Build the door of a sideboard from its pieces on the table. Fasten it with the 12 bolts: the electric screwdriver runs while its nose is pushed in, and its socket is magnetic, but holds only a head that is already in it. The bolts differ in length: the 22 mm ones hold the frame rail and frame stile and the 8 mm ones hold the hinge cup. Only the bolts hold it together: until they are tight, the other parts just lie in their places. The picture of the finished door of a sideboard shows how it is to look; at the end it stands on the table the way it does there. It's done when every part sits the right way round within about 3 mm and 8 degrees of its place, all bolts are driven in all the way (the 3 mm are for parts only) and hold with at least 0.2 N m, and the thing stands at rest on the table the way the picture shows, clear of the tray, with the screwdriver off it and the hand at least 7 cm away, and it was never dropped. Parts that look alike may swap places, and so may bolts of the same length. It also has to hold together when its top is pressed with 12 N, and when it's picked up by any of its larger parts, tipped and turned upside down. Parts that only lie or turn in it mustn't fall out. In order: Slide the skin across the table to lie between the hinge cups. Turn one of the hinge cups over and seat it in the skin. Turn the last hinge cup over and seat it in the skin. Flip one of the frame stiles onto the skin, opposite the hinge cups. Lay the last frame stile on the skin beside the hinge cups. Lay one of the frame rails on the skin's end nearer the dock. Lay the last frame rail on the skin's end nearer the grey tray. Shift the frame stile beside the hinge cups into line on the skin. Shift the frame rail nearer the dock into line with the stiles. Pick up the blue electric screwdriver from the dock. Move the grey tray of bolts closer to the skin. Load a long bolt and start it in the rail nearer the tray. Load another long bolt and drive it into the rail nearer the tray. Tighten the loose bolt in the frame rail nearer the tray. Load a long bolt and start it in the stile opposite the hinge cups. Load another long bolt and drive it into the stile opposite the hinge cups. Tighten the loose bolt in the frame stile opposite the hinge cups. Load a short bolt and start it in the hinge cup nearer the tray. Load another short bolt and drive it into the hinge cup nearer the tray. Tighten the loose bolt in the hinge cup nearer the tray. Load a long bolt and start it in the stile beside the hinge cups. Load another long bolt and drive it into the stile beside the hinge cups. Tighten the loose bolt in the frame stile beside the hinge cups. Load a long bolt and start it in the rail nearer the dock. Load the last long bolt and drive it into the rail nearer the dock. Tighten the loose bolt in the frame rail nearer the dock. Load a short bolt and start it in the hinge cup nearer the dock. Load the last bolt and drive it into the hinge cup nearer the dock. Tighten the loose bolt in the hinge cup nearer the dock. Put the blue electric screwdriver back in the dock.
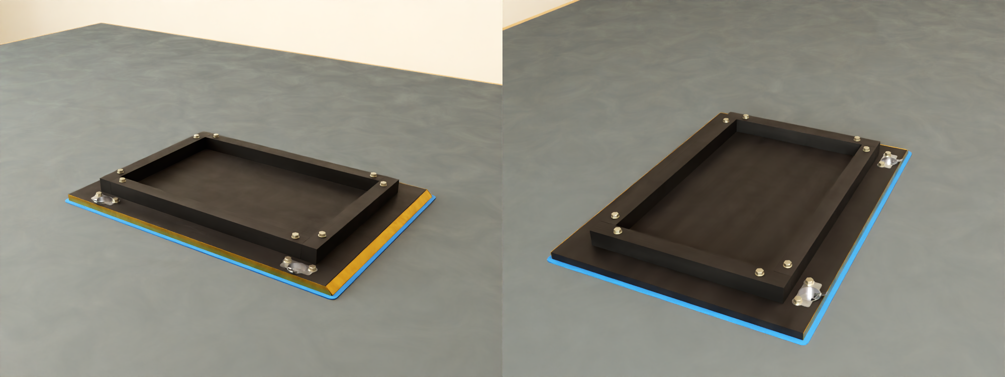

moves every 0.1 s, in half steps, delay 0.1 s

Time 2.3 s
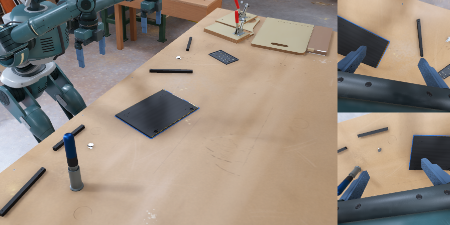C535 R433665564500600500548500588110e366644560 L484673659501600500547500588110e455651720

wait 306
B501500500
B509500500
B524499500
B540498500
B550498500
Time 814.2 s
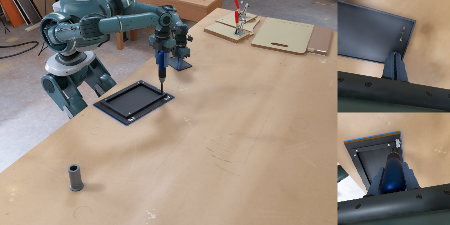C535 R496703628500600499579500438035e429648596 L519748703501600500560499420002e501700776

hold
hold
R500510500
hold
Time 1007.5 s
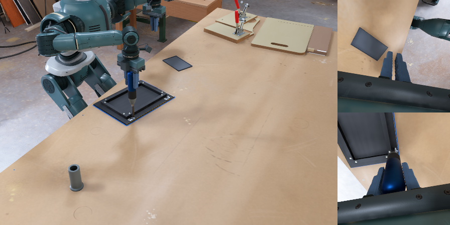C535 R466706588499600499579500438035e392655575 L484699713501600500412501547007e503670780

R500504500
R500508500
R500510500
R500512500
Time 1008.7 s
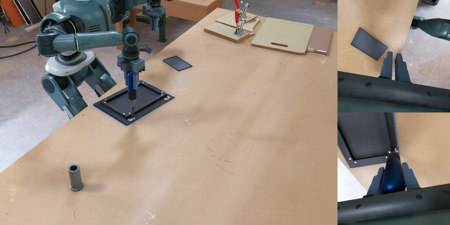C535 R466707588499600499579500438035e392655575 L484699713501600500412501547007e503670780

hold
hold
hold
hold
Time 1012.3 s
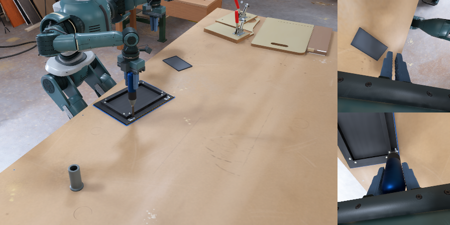C535 R466707588499600499579500438035e392655575 L484699713501600500412501547007e503670780

hold
hold
hold
hold
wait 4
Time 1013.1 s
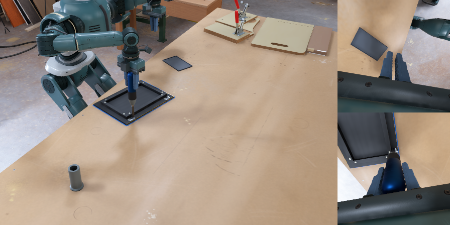C535 R466707588499600499579500438035e392655575 L484699713501600500412501547007e503670780

hold
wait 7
L502500500500498500540
R500506500 L505502493500494500540e502492496
R500502500 L510504483500488500540e503486490
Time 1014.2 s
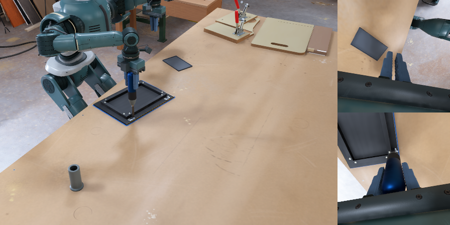C535 R466707588499600499579500438035e392654575 L484699713501600500411501546012e503670780

R500496500 L521508466500476500540e504478479
R500488500502500500500e496500504 L531510451500464502540e507472469
R498472498 L540510438500454500540
R498454496 L545514429500446498540
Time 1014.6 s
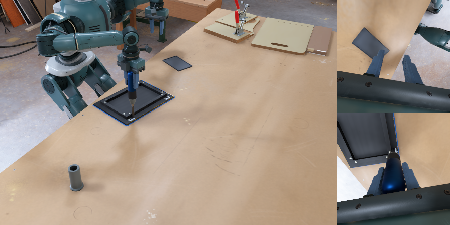C535 R466706587499600500579500438035e392653575 L489700704500600500404499527048e505665773

R496444484 L548516423500442500540e518492436
R493444467 L550516420498442500540
R485446447 L550514420498442498539
R481450430 L550516420500442498500
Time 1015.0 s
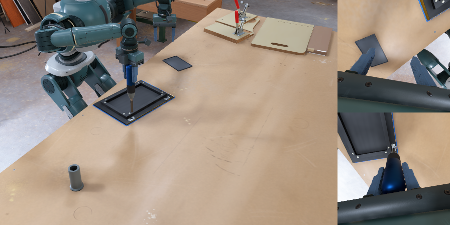C535 R464694582499600500579501438035e390651576 L499704688500600500401500485084e508664759

R478454418 L550516420500442498500
R477456412e488490501 L548516421498442498500
R475460408 L543514427498446500500
R472462406 L538512438500454500500
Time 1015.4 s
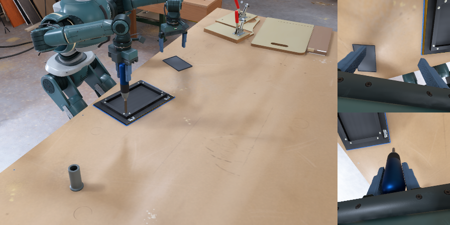C535 R459685564500600500579501438035e388650576 L510707671500600500417500445110e509663743

R474468406 L528510455500466498500
R476470406 L519508470498478498500
R479474414 L511504485498488500500
R480478424 L504502496
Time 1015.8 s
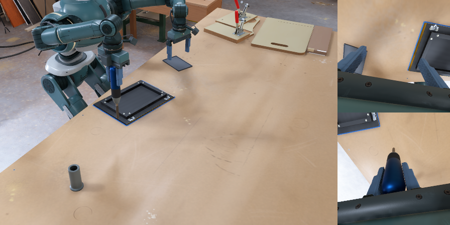C535 R454678544500600501578501438035e392648577 L515709662500600500431500427110e508664736

R486484443
R492490463
R498496482
R499498494
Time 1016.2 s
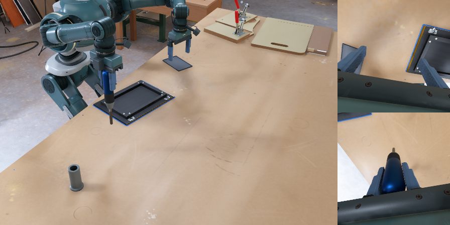C535 R451676533500600500578500438035e398648578 L516709661500600500432500427110e508664736

hold
hold
hold
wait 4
R496494502
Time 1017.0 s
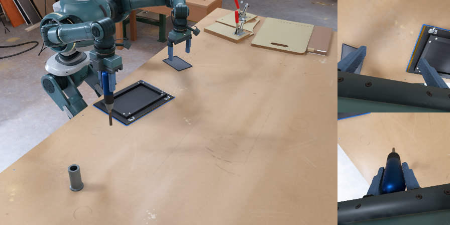C535 R451676533499600500579500438035e398648579 L516709662500600500432500427110e508664736

R491486507
R483478510
R477474512
R477472512
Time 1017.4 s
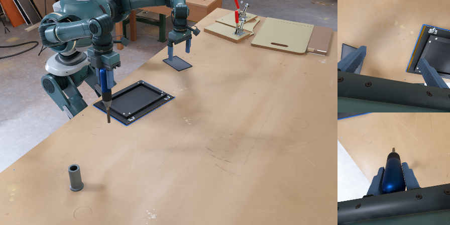C535 R448672534499600500579500438035e394646578 L516709662500600500432500427110e508664736

R481474512
R485482510
hold
R498496500
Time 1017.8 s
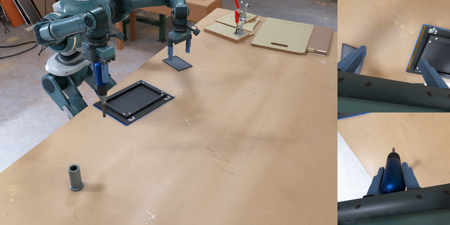C535 R445669536499600500579500438035e390646578 L515709662500600500432500427110e508664736

hold
hold
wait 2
B500498500
B500494500
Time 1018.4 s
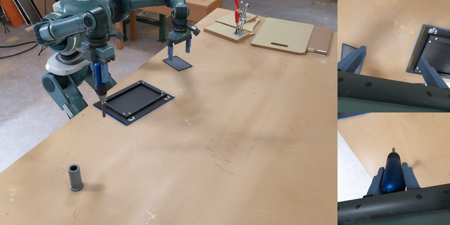C535 R445669536499600500579500438035e391645578 L515709661500600500432500427110e508664736

B500488500
B500483500
B500478500
B500474500
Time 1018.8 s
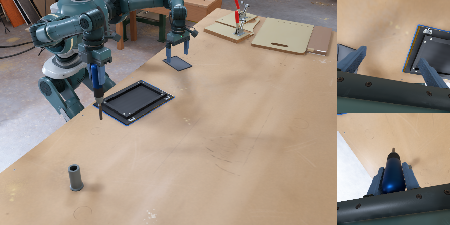C535 R441669530499600500579500438035e387645572 L512709655500600500432500427110e505664730

B500471500
B500468500
B500465499
B500464499
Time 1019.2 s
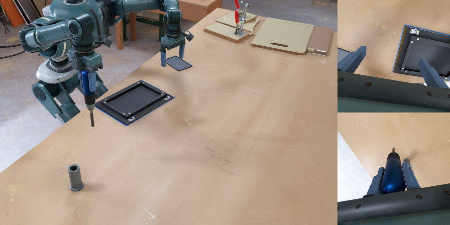C535 R435669518499600500578500438035e381645560 L506709643500600500432500427110e498664718

B500463500
B500463500
B501464500
B501466500
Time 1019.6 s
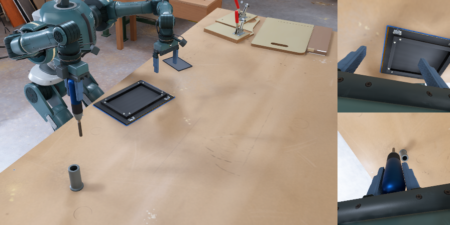C535 R427669504499600500578500438035e373645546 L498709629500600500432500427110e491664703

B500468500
B500471500
B500475500
B500479500
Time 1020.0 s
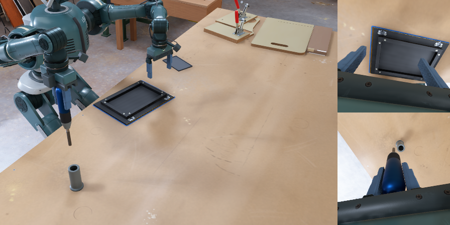C535 R421669492499600500578500438035e367645534 L492709618500600500432500427110e485664692

B500484500
B500489500
B500494499
hold
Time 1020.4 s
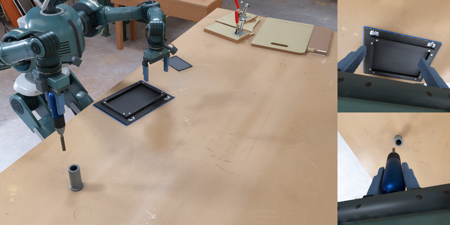C535 R418669488499600500578500438035e365645530 L490709613500600500432500427110e482664687

hold
hold
hold
hold
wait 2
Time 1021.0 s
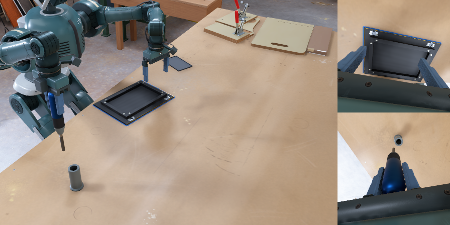C535 R418669488499600500578500438035e365645530 L490709613500600500432500427110e482664687

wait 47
R508500497
R516504494
R523512494
R527520493
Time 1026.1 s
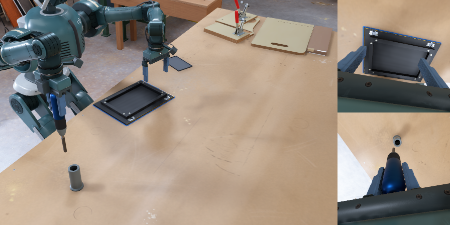C535 R421670487499600500578500438035e368646530 L490709613500600500432500427110e482664687

R525526491
R521526494500498500500
R512514497
R504502500
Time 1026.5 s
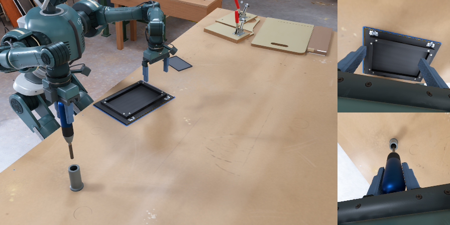C535 R426676485499600500579501439035e372648531 L490709613500600500432500427110e482664687

hold
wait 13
R500498500
R500502500
R498510502
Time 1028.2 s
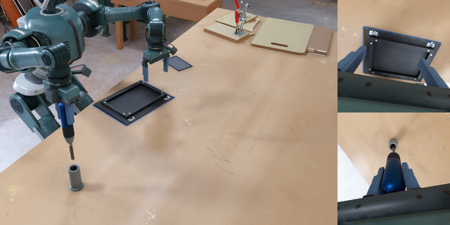C535 R426676485499600500579500439035e372648530 L490709613500600500432500427110e482664687

R496518502
R496524502
R498532502
R498540502
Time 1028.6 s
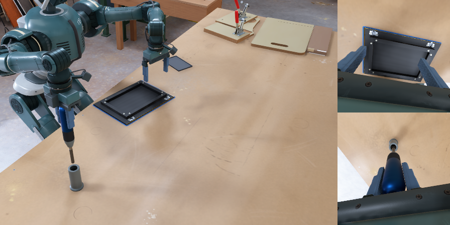C535 R425682485499600500579500439035e368651528 L490709613500600500432500427110e482664687

R498546500
R498550500
R500554502
R500554502
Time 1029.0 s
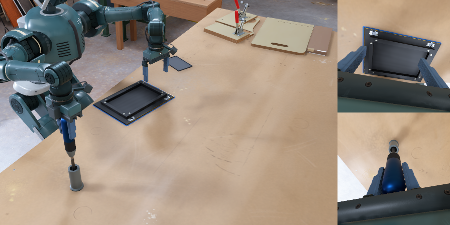C535 R425693485499600500579500439035e364656526 L490709613500600500432500427110e482664687

R500550500
R500544500
R500534502
R498524502
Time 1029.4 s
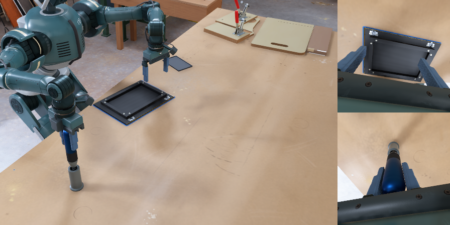C535 R425704485499600500579500439035e362660524 L490709613500600500432500427110e482664687

R498516500
R500512500
R500508500
hold
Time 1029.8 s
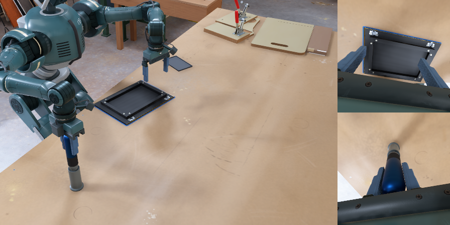C535 R425707485499600500579500439035e361661524 L490709613500600500432500427110e482664687

hold
R500502500500500500500
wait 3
R500504500500500500527
hold
R500502500
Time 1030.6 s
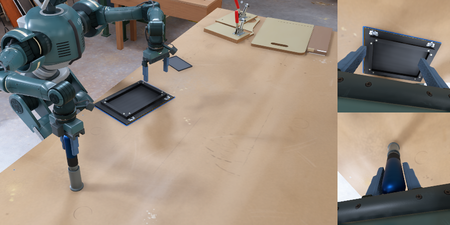C535 R425707485499600499579500439047e361662524 L490709613500600500432500427110e482664687

hold
hold
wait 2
R500496500
R500488500
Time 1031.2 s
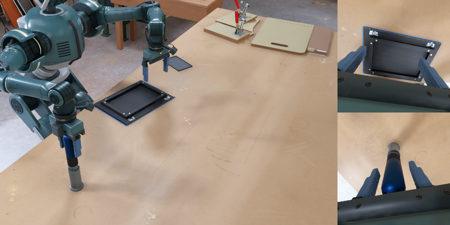C535 R425707485499600499579500439062e361661524 L490709613500600500432500427110e482664687

R500474500
R500460500
R502444500
R502430500e515466511
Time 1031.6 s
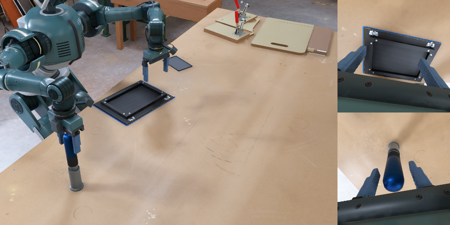C535 R425700485499600500579500439062e363658525 L490709613500600500432500427110e482664687

R500430500
R500436500
R500452498
R502468500
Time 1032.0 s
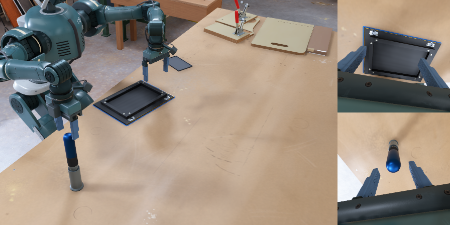C535 R425686485499600500579500439062e367652527 L490709613500600500432500427110e482663687

R500482502
hold
hold
hold
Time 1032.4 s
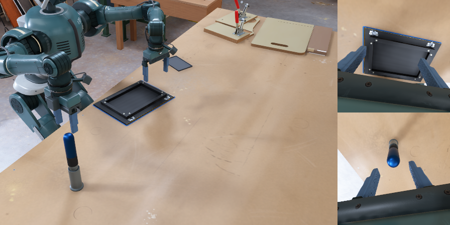C535 R425683486499600499579500439062e368651528 L490709613500600500432500427110e482663687

hold
hold
hold
hold
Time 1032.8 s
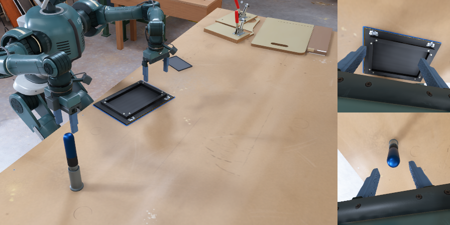C535 R425683485499600499579500439062e368651528 L490709613500600500432500427110e482663687

hold
hold
hold
hold
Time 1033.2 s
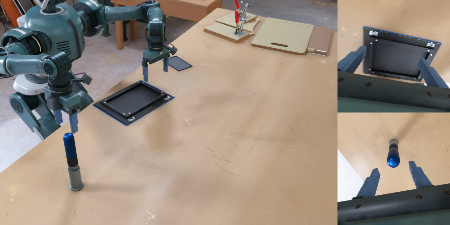C535 R425683485499600499579500439062e368651528 L490709613500600500432500427110e482663687

done
